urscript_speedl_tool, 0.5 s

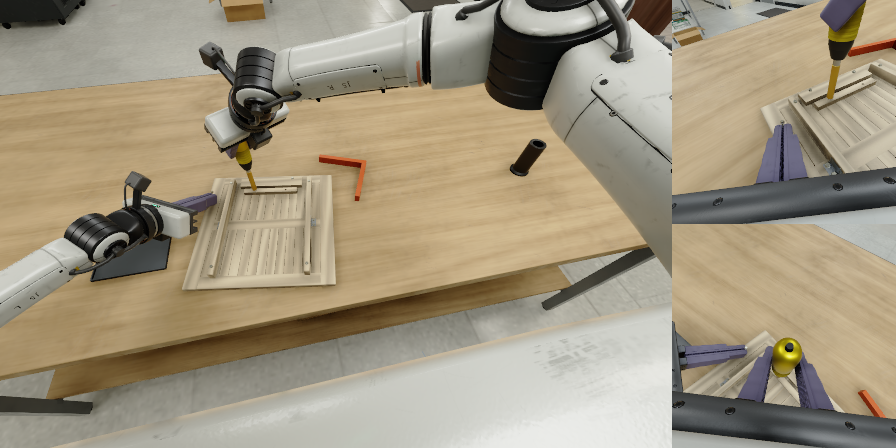R -205 387 471, -42 78 46, 74 0 67, 32. L -305 513 433, 25 57 78, 95 0 -31, 2. Base. Head -12 55. Camera 540, 0 82 58, 100 0 0

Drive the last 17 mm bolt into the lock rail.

speedl(in_tool([-0.003, -0.001, 0.003, 0.00, 0.00, 0.00]), a=5) # right
rq_move(255) # right
speedl(in_tool([0.000, 0.000, 0.000, 0.00, 0.00, 0.00]), a=5) # left
rq_move(255) # left
set_base([0.000, 0.000, 0.000])
set_head([0.00, 0.00])
